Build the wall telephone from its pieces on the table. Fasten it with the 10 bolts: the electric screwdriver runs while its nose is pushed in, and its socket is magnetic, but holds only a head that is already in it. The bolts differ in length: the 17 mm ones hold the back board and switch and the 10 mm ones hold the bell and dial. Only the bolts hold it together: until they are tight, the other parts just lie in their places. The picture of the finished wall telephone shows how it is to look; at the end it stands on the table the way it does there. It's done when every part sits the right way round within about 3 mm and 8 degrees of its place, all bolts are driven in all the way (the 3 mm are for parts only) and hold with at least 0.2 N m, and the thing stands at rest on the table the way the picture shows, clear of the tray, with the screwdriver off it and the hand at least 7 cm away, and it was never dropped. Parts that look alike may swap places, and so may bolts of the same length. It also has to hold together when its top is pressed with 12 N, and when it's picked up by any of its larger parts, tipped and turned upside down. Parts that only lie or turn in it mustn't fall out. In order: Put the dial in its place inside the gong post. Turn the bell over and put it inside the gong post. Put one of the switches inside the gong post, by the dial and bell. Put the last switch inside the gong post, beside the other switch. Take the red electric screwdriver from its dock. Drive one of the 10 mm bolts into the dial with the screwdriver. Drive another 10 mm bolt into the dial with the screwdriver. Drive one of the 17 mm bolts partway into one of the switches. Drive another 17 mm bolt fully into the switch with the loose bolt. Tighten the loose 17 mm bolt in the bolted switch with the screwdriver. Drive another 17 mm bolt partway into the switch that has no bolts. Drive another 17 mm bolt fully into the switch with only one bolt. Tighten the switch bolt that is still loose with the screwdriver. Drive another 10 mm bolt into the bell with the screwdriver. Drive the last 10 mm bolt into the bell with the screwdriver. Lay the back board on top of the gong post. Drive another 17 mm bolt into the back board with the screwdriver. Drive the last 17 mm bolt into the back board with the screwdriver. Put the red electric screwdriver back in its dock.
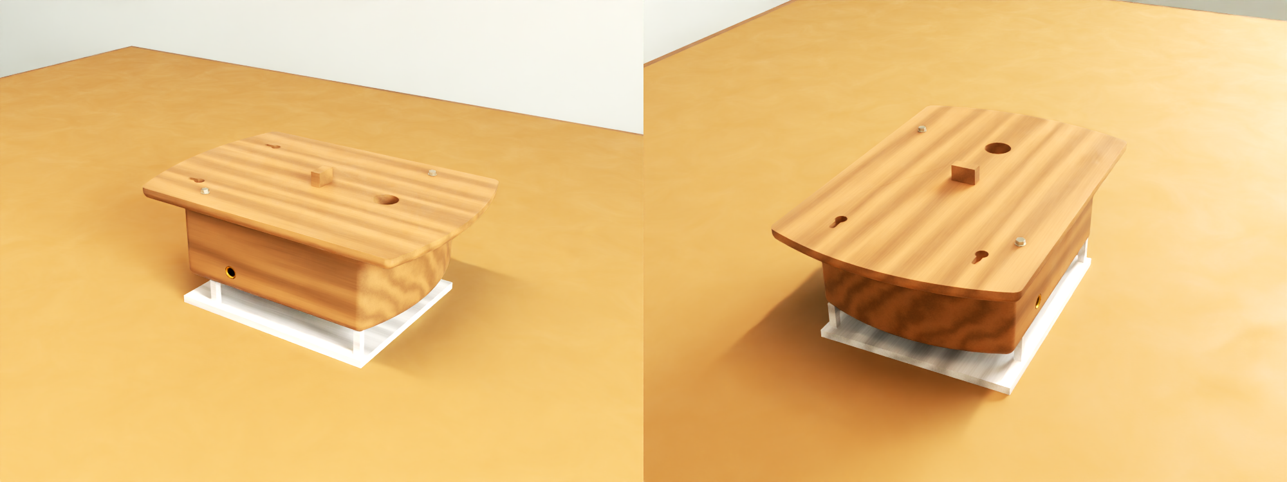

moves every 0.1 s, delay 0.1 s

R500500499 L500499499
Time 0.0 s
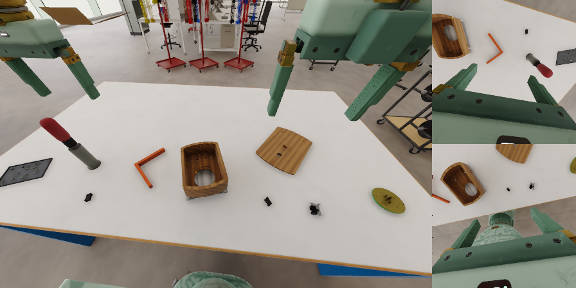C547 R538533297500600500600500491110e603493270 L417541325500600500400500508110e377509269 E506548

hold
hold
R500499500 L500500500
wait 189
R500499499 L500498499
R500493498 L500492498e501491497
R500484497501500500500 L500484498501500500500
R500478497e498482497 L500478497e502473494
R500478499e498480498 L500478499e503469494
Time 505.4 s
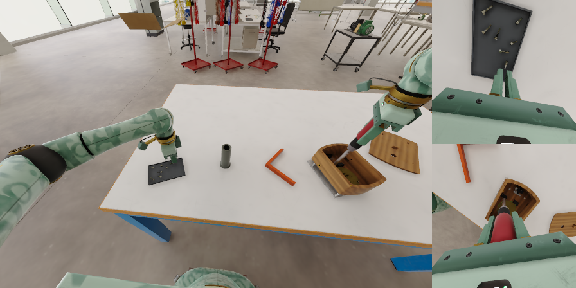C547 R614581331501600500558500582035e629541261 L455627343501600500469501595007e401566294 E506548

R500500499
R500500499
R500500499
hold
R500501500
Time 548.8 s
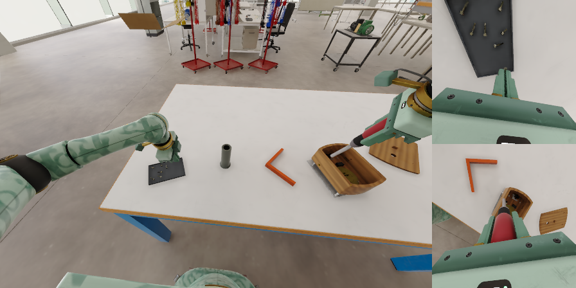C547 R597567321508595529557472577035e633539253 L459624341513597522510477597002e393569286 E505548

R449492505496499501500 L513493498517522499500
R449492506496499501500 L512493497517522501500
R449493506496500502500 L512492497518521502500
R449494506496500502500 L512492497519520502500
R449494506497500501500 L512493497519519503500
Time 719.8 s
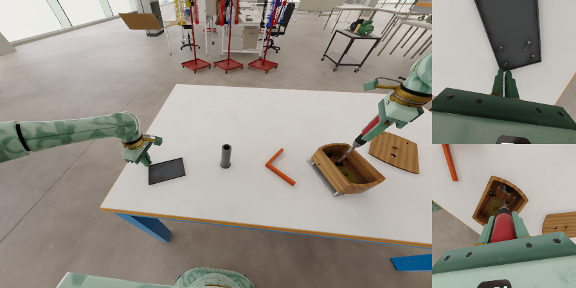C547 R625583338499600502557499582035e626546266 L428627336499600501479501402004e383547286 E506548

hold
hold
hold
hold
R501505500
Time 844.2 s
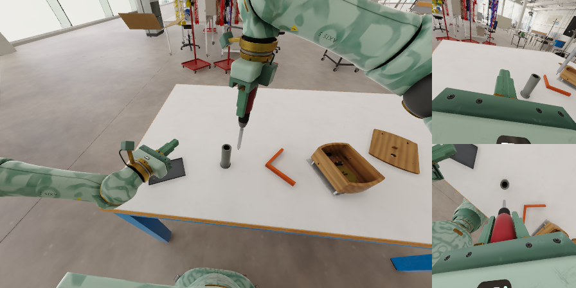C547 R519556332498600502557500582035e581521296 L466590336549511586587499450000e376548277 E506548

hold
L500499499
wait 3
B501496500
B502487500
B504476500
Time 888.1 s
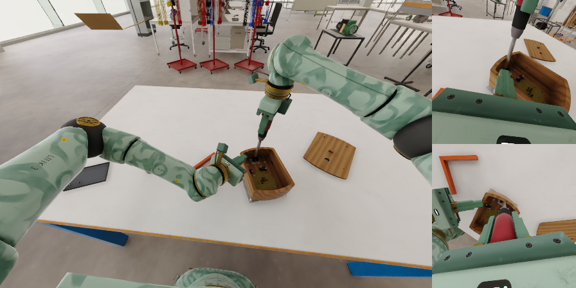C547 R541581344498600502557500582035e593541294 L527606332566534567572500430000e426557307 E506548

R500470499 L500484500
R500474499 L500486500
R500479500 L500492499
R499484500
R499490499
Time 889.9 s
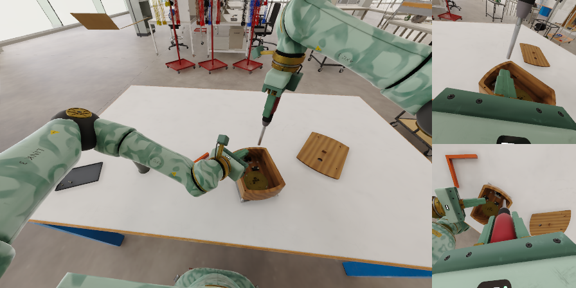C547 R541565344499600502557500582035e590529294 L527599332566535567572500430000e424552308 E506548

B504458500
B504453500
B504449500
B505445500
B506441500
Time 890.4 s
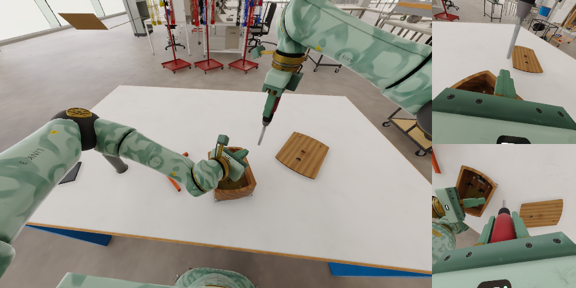C547 R541565344499600502557500582035e589529294 L527599332566535567572500430000e422552308 E506548

B506438500
B506435500
B506433500
B506432500
B506432500
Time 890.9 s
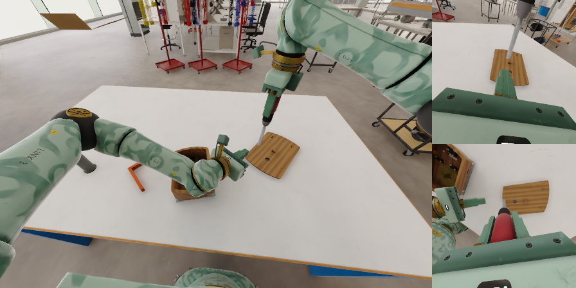C547 R541565344498600502557500582035e588529294 L527599332565535567572500430000e421552308 E506548

B506432500
B506433500
B505435500
B505436500
B505439500
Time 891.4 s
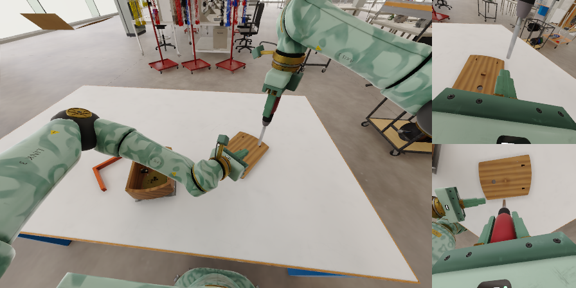C547 R541565344498600502557500582035e588529294 L527599332565535567572500430000e421552308 E505548

B505442500
B505446499
B505451500
B504455500
B503460500
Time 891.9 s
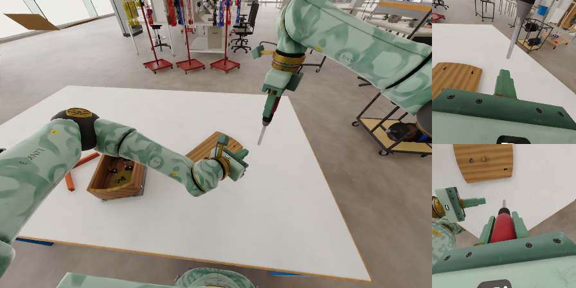C547 R541565344498600502557500582035e589529294 L527599332565535567572500430000e422552308 E505548

B503466500
B503472500
B502478500
B501484500
B501490500
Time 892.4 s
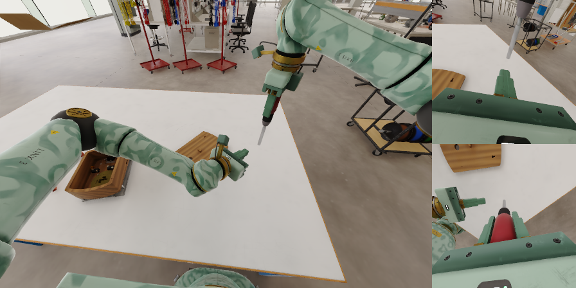C547 R541565344498600501557500582035e591529294 L527599332565535567572500430000e425552308 E505548

hold
hold
hold
hold
hold
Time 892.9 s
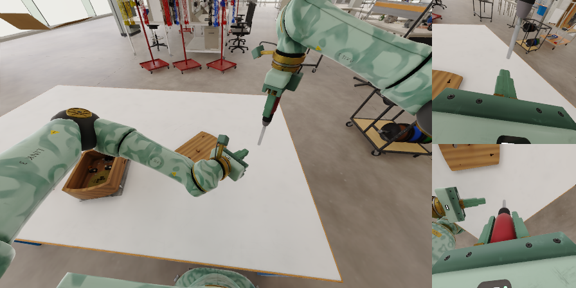C547 R541565344498600502557500582035e592529294 L527599332565535567572500430000e425552308 E506548

hold
hold
hold
hold
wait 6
L500499499500500500520
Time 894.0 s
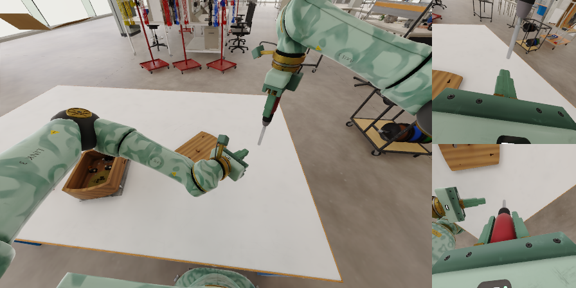C547 R541565344498600502557500582035e592529294 L527599332565535567572500430000e425552308 E506548

L497501501493497496500
L492503504482492489500
L489504506474488485500
L489505506472486484500
L489505507472484485500
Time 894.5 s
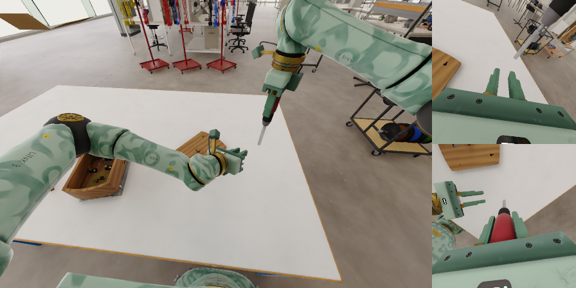C547 R541565344498600502557500582035e592529294 L524600334563543564577469445020e421555307 E506548

L488505506472483485500
L487505506473483485500
L488505507474482486500e491503496
L488505507474480486500
L488505506474479487500
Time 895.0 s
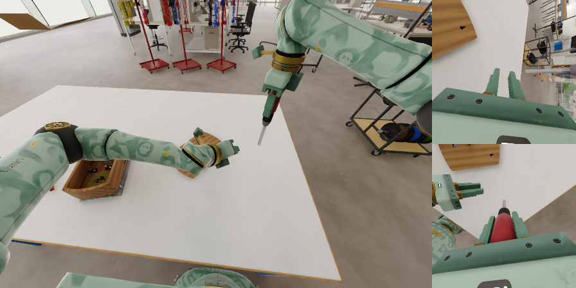C547 R541565344498600502557500582035e592529294 L517604338557558558572430499020e415558304 E506548

L488505506475479488500
L488505506476478488500
L488505506476477488500
L488504506477476489500
L488505506477475490500e499499500
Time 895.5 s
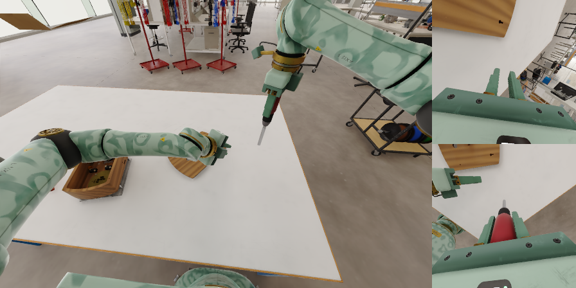C547 R541565344498600502557500582035e592529294 L510607342550571550540430559020e412561302 E506548

L488505506478475490500
L488504506479474491500
L487504506479473492500
L488504506480472492500
L488504506480472492500
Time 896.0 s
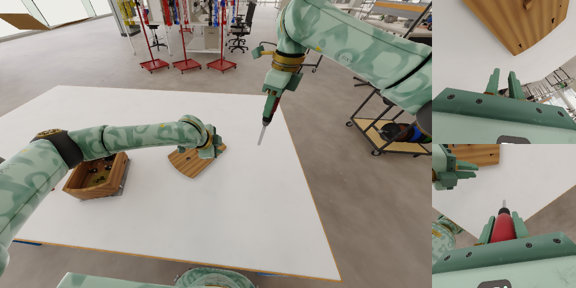C547 R541565344498600502557500582035e592529294 L503610345541582541490459591020e412562302 E506548

L487505505481471493500
L487504505482470494500
L488504505482470495500
L488504506483469496500
L488504506484469497500
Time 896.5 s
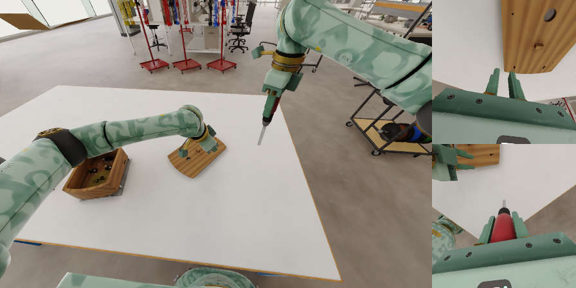C547 R541565344498600502557500582035e592529294 L496613349530591530432498573020e414561303 E506548

L488503506485468497500
L487503506486468498500
L487504505486468498500e506491505
L488503505487467499500
L488503505488467500500
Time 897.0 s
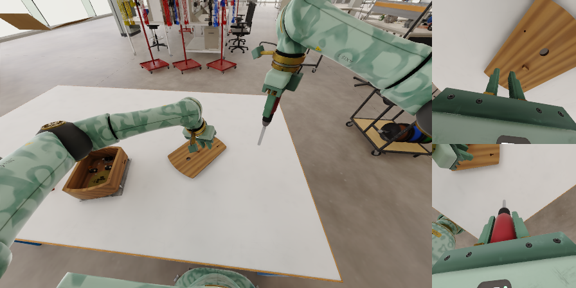C547 R541565344498600502557500582035e592529294 L489615352520596520404515524020e416558304 E506548

L488503505489466501500
L488504505489466502500
L487503506490466503500
L487503506491466503500
L488503505492468504500
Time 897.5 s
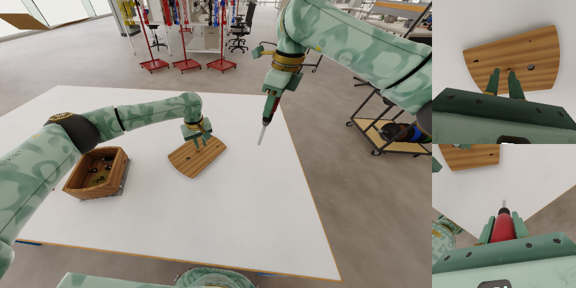C547 R541565344498600502557500582035e592529294 L482618355507599508410510458020e421554307 E506548

L489503505494471504500
L492502504496478504500
L495500502498487502500
L498499500499495501500
hold
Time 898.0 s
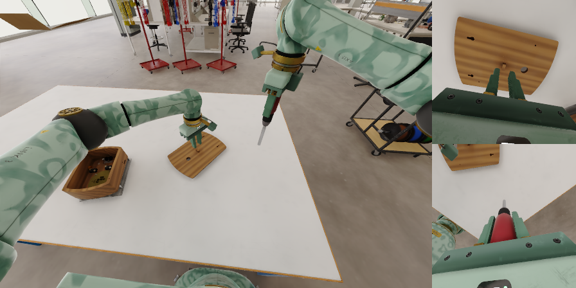C547 R541565344498600502557500582035e592529294 L478619357500600500434500425020e426552308 E506548

hold
L500499500501500500500
hold
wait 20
L500500499
L500505499
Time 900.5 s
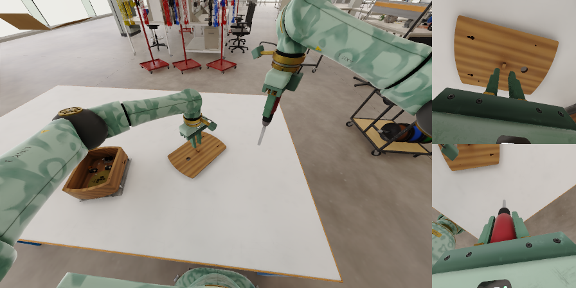C547 R541565344498600502557500582035e592529294 L478619357500600501434500425020e426552309 E506548

L500513500500499500500
L500517500
L500518499
L500515499
L500512500
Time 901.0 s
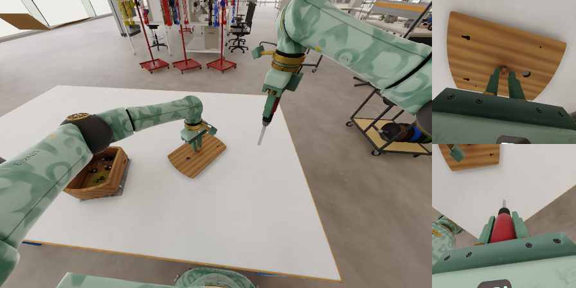C547 R541565344498600502557500582035e592529294 L478627357500600500435500424020e428557308 E506548

L500507500
L500503499
L500501499
hold
hold
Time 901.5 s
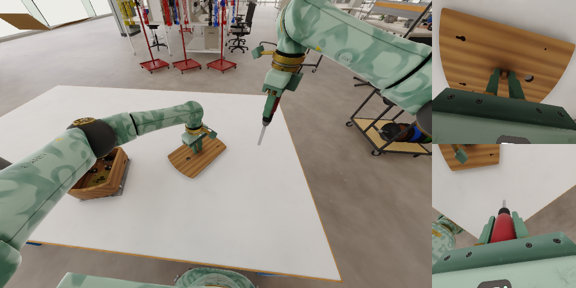C547 R541565344498600502557500582035e592529294 L478630357500600501435500424020e429558308 E506548

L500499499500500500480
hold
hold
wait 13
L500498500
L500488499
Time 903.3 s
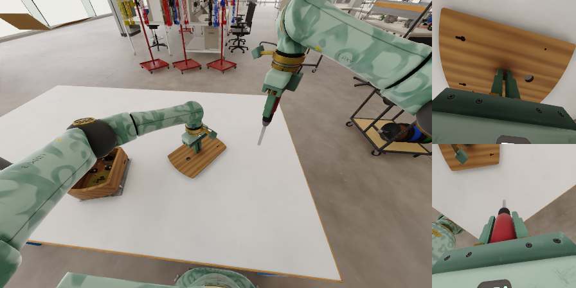C547 R541565344498600502557500582035e592529294 L478630357500600501435500424007e429558308 E506548

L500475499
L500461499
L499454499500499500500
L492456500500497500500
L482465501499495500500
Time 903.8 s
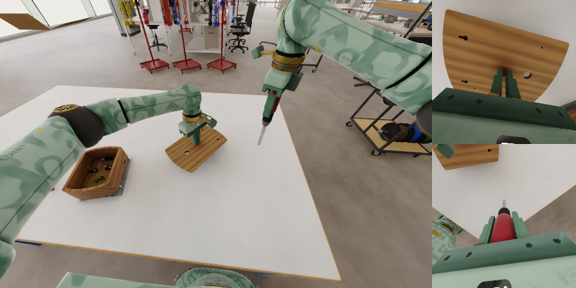C547 R541565344498600502557500582035e592529294 L478613357500600501436501423008e425550309 E506548

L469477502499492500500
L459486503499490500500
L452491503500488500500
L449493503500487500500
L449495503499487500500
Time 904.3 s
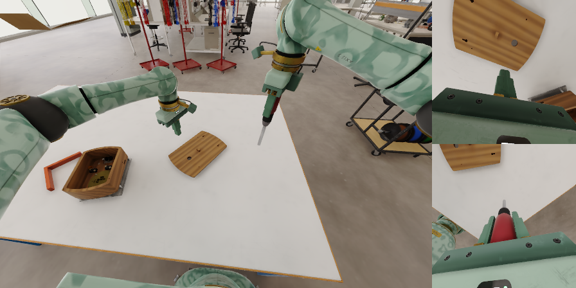C547 R541565344498600502557500582035e592529294 L457603359500600501451501413000e411543305 E506548

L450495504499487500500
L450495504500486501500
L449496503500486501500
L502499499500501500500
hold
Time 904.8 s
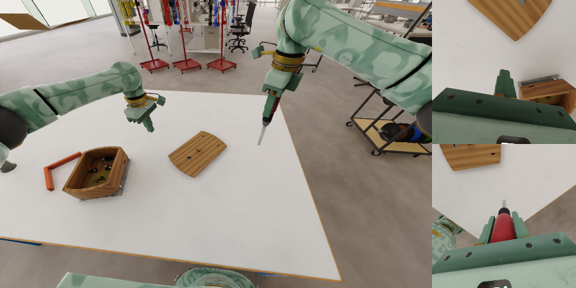C547 R541565344499600502557499582035e592529294 L435601361501600500469501405000e399542299 E506548

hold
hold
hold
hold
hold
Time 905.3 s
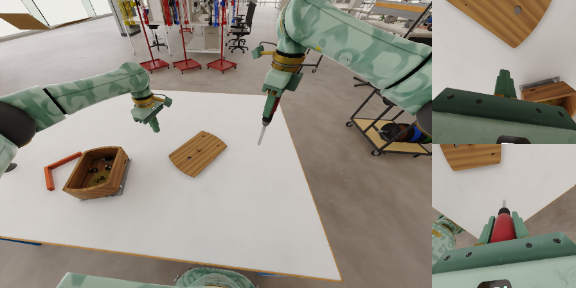C547 R541565344499600502557500582035e592529294 L438601361500600500467500406000e400542300 E506548

hold
hold
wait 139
L501500499500500500520
L508503499500502500500
L518507498500504500500
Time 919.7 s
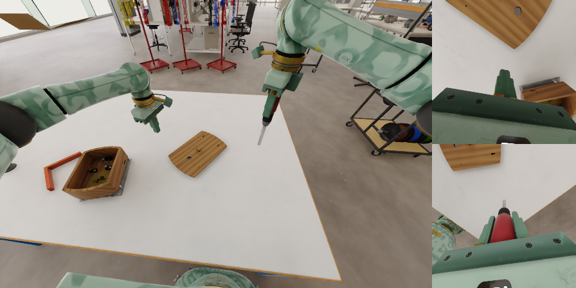C547 R541565344498600502557500582035e592529294 L440602360500600500465500406020e400542300 E506548

L529511497500507500500
L536514496500509500500
L539516496501510500500
L541517496501510500500
L541517496500510500500
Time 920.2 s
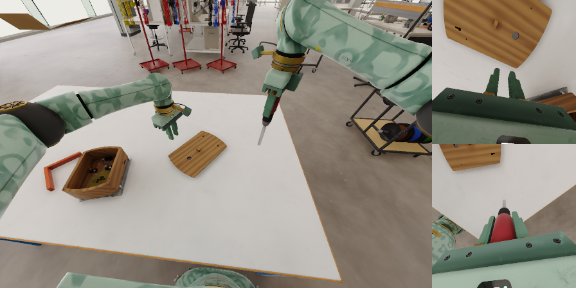C547 R541565344498600502557500582035e592529294 L459610359500600500451500413020e412547305 E506548

L539515496500510500500
L534514496500509499500
L527511497501507499500
L520508498501505500500
L514506498501504500500
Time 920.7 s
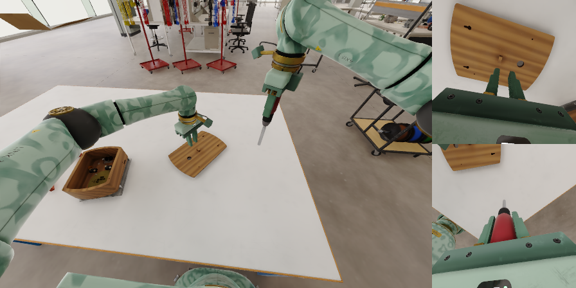C547 R541565344498600502557500582035e592529294 L475617358500600500439500421020e423551308 E506548

L509503499
L504501499500501500500
hold
hold
L500499499
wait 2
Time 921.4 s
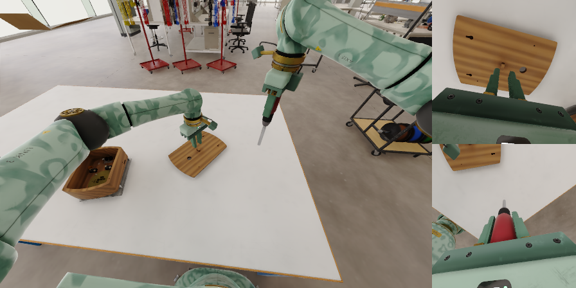C547 R541565344498600502557500582035e592529294 L478619358500600501436501423020e427553309 E506548

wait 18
L500503500
L500511501
L501517501
L501518501
L500516501
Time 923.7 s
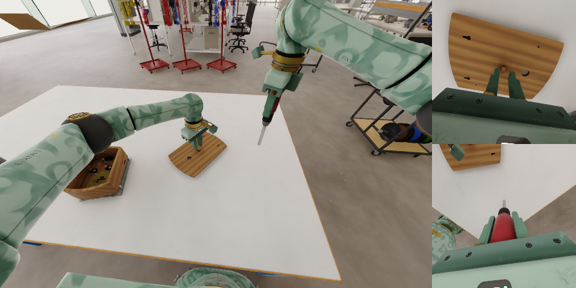C547 R541565344498600502557500582035e592529294 L479625358500600500436500423020e429556308 E506548

L500512501
L500508500
L500505499
L500502500
hold
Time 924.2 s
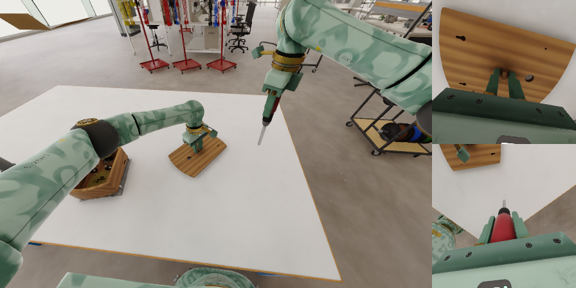C547 R541565344498600502557500582035e592529294 L479630359500600500436500423020e430559308 E506548

hold
L500499499500500500480
hold
hold
hold
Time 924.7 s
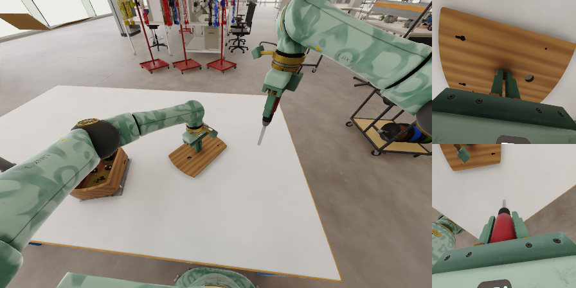C547 R541565344498600502557500582035e592529294 L479630359500600500436500423007e430559308 E506548

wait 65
L500493499
L500481499
L500467499
L500456499
L495454500500499500500
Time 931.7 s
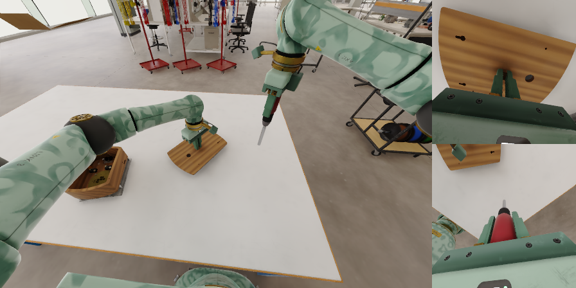C547 R541565344498600501557500582035e592529294 L479620359500600501436501423007e427552309 E506548

L488459500500497500500
L476469500499494500500
L464481501499490500500
L455489502500488500500
L450493503500487500500
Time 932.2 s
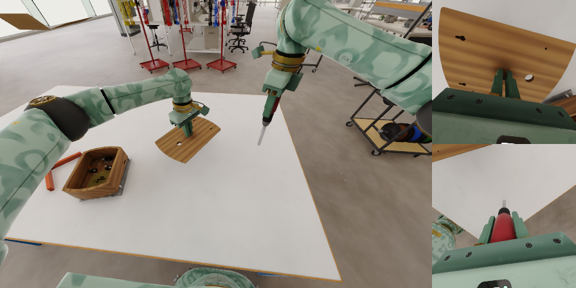C547 R541565344498600502557500582035e592529294 L469605359500600501444501417007e418545308 E506548

L449494503500487500500
L449494503500487500500
L449494503500487500500
L449495503500487500500
L449495502500487500500
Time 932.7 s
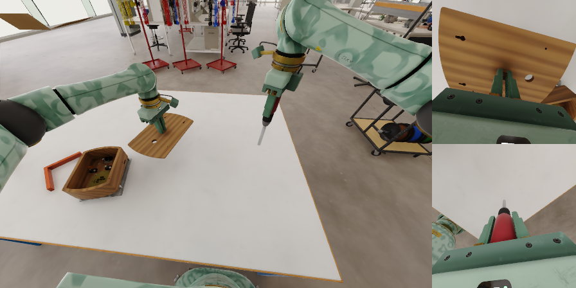C547 R541565344498600502557500582035e592529294 L441602361501600501466501406007e401543300 E506548

L449495502499487501500
L449495503499487501500
L449495503500487500500
L449494503501487500500
L450494502500487501500
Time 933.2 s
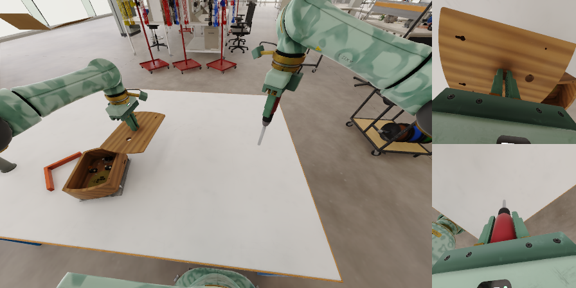C547 R541565344498600502557500582035e592529294 L413600363501600500491500400007e391542294 E506548

L452494502500488501500
L456495502500489500500
L462496501500490500500
L471496501501493501500
L481496501501495501500
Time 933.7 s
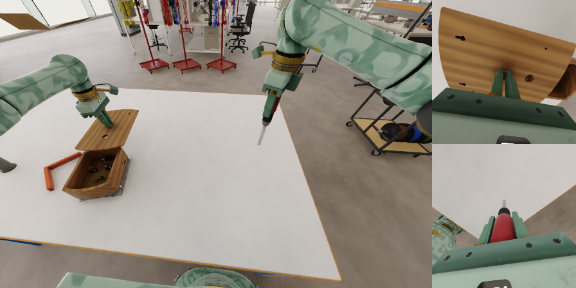C547 R541565344498600502557500582035e592529294 L386598364501600500514500401007e389541292 E506548

L490497501
L495498500500499500500
hold
hold
hold
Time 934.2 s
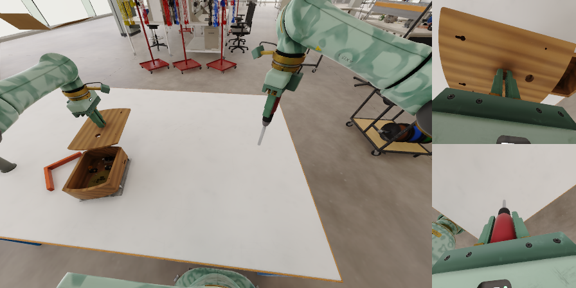C547 R541565344498600502557500582035e592529294 L381597364500600500518500402007e390541292 E506548

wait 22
L501498497
L502499489
L503501478
L505502467e470496469
L507502458
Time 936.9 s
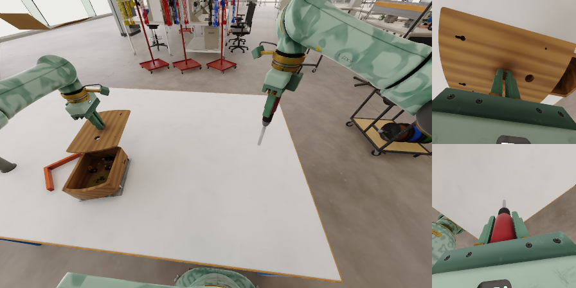C547 R541565344498600501557500582035e592529294 L383598358500600501518501402007e381540283 E506548

L508502454
L508502454
L508503455499500500500
L508503457
L507502462
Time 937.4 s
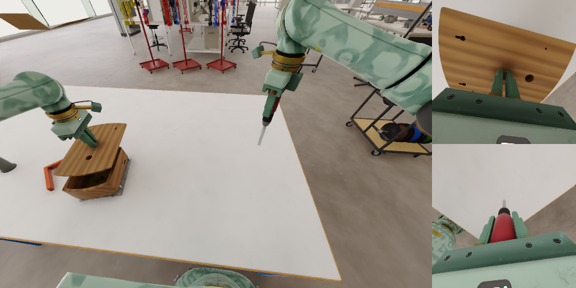C547 R541565344498600501557500582035e592529294 L387600337499600501518502402007e370539266 E506548

L505502470
L503505480
L502507488
L502509495
L500509498
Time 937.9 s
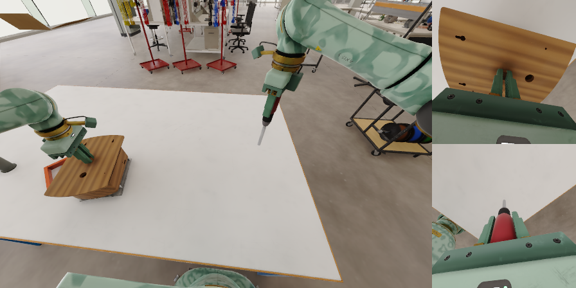C547 R541565344498600502557500582035e592529294 L389603323500600501518501402007e365539255 E506548

L500506499
L500502499
hold
hold
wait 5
L500500499
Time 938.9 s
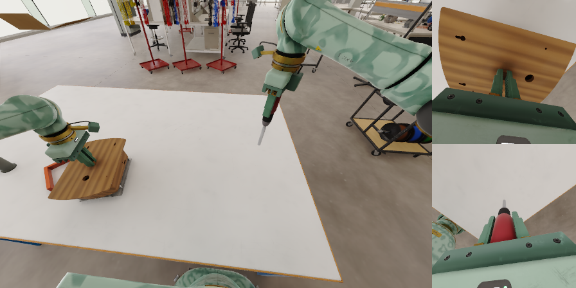C547 R541565344498600502557500582035e592529294 L389606323500600501518501402007e365540255 E506548

L500501498
hold
L500500499
L500500499
L500501499
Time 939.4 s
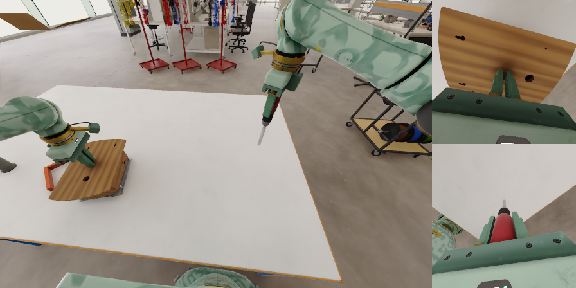C547 R541565344498600502557500582035e592529294 L389607322500600501518501402007e365540255 E506548

hold
L501501499
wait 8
L501501499500500500514
L501501499500500500509
hold
